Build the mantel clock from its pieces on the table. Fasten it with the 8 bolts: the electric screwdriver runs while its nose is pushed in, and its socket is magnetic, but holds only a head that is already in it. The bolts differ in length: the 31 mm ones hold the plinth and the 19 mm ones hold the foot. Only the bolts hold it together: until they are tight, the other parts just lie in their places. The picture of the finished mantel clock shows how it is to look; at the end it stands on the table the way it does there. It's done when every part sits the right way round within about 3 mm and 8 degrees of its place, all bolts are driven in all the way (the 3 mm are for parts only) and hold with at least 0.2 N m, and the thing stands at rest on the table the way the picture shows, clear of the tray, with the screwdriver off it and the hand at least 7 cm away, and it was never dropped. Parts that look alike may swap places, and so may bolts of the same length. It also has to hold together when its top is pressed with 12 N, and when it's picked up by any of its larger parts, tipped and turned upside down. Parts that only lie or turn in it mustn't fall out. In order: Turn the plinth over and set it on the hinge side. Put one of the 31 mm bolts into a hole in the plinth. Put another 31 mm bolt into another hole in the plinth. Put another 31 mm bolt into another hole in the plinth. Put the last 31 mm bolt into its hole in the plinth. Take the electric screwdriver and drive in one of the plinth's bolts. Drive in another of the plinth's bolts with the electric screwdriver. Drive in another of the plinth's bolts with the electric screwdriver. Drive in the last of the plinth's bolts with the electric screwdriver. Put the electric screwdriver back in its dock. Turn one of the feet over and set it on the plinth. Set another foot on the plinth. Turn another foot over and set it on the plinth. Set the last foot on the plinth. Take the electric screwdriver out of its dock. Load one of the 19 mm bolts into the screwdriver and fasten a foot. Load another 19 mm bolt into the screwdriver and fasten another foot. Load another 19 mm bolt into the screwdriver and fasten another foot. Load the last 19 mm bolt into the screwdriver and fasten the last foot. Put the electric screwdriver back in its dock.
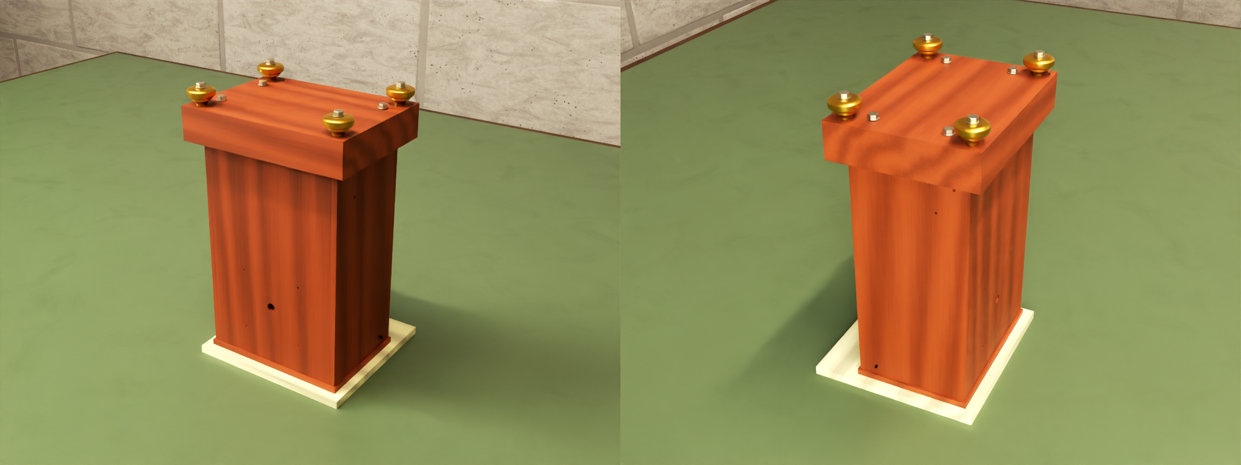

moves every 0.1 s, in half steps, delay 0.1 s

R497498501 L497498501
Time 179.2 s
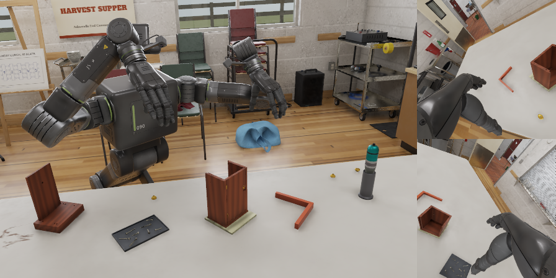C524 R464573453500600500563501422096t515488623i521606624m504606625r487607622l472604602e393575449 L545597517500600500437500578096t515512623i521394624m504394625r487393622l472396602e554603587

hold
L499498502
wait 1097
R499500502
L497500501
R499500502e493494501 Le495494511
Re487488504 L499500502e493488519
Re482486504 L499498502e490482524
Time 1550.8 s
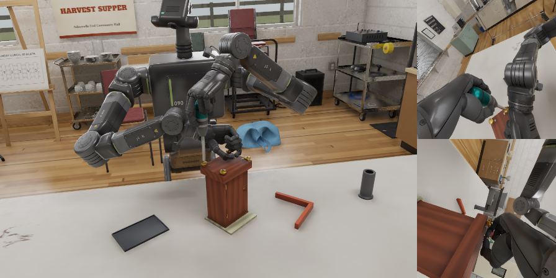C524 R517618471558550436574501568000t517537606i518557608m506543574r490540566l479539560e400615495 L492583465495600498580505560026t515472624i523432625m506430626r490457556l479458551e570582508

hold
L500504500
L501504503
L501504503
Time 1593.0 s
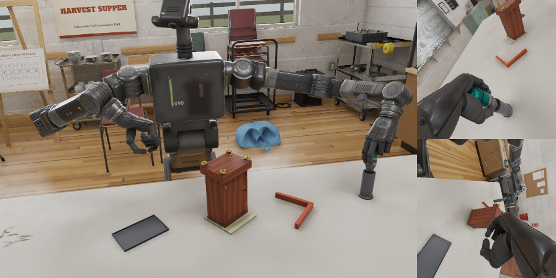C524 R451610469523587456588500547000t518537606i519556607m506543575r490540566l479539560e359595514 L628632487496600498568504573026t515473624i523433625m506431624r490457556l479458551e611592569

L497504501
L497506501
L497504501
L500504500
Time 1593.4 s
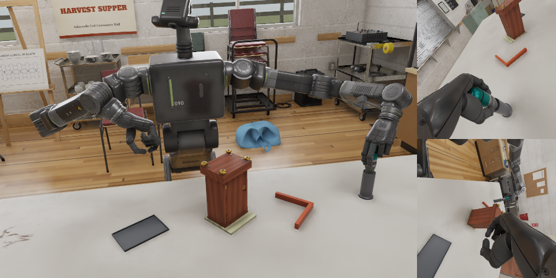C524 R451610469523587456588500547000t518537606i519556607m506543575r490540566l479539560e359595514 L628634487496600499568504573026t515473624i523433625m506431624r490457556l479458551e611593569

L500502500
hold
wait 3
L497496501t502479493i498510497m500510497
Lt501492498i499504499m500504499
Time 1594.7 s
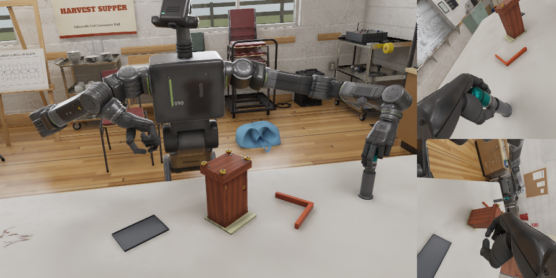C524 R451610469523587456589500547000t518537606i519556607m506543575r490540566l479539560e359595514 L628635487496600498568504573032t516476624i523430625m506428625r490457556l479458551e611593569

Li500489500m500490500r500501503l500501503
Lm500494500r500502506l500502505
Lr500501504l500500503
Lr500500504l500500503
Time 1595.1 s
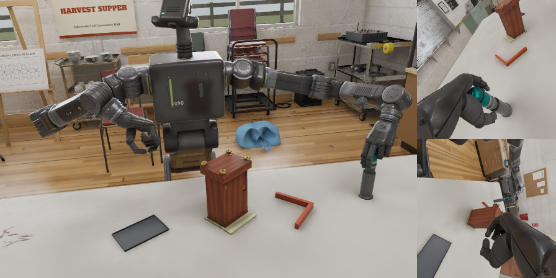C524 R451610469523587456588500547000t518537606i519556607m506543575r490540566l479539560e359595514 L628635487496600498568504573054t515487624i523419625m506418625r490458560l478460555e611593569

Lr500500502l501501503
Lr500501503
Lr500500502
Lr500500502l500500501
Lr500500501
hold
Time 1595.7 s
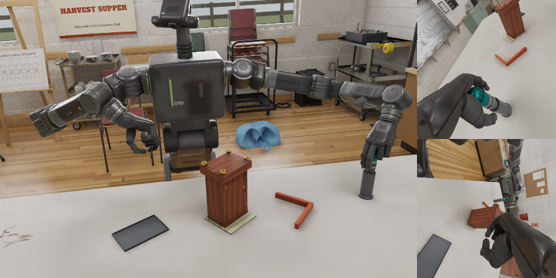C524 R451610469523587456588500547000t518537606i519556607m506543575r490540566l479539560e359595514 L628635487496600498568504573056t515489624i523418625m506418625r490459566l479461560e611593569

L497496501
L497490501
L499476502
L499456502
L497438501
L497426501
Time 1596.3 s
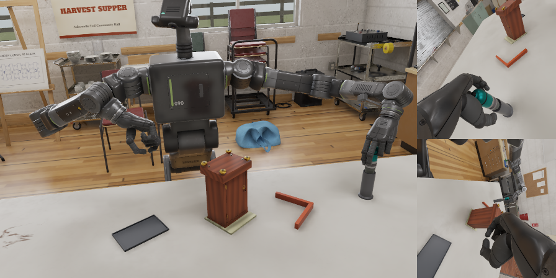C524 R451610469523587456589500547000t518537606i519556607m506543575r490540566l479539560e359595514 L628631487496600498568504573056t515489624i523418625m506418625r490459566l479461560e611592569

L497426501
L497436501
L497450501
L497468501
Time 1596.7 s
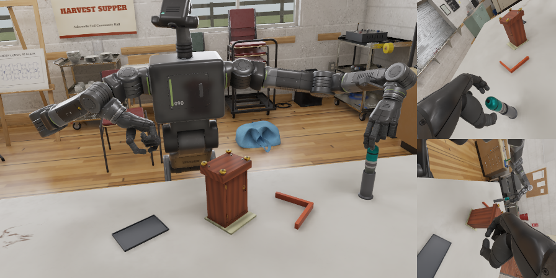C524 R451610469523587456589500547000t518537606i519556607m506543575r490540566l479539560e359595514 L628615487496600498568504573056t515489624i523418625m506418625r490459566l479461560e611588566

L497482501
hold
L499496502
hold
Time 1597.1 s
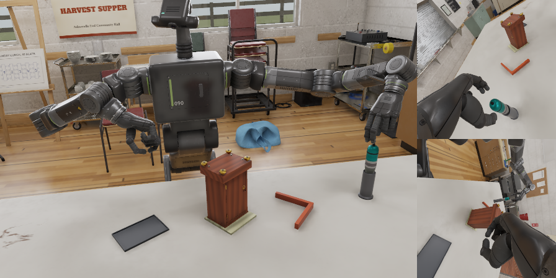C524 R451610469523587456588500547000t518537606i519556607m506543575r490540566l479539560e359595514 L628612487496600498568504574056t515489624i523418625m506418625r490459566l479461560e611588565

L497496501
hold
hold
hold
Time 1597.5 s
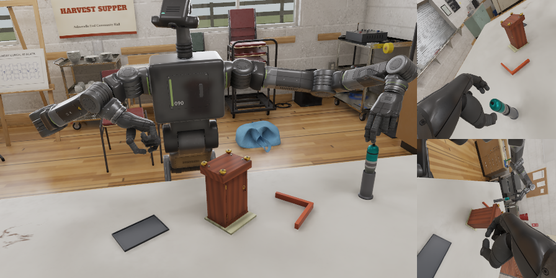C524 R451610469523587456588500547000t518537606i519556607m506543575r490540566l479539560e359595514 L628612487496600498568504574056t515489624i523418625m506418625r490459566l479461560e611588565

hold
hold
hold
hold
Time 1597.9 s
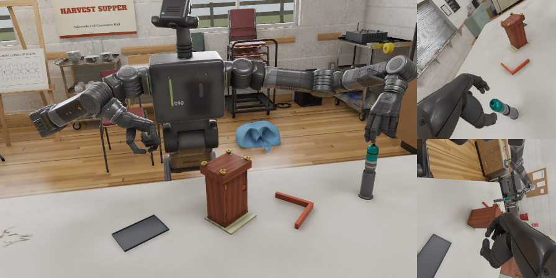C524 R451610469523587456588500547000t518537606i519556607m506543575r490540566l479539560e359595514 L628612487496600498568504574056t515489624i523418625m506418625r490459566l479461560e611588565

done
